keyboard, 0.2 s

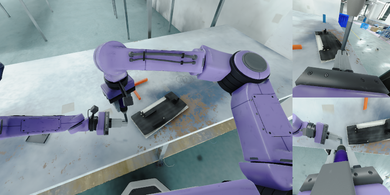R -90 404 284, -1 100 2, 79 0 61, 37. L -100 554 283, 96 23 13, 13 -1 -99, 2. Base. Camera 636, 0 79 62, 100 0 0

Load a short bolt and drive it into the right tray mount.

R> f1 x36 L> a2 j4 z3
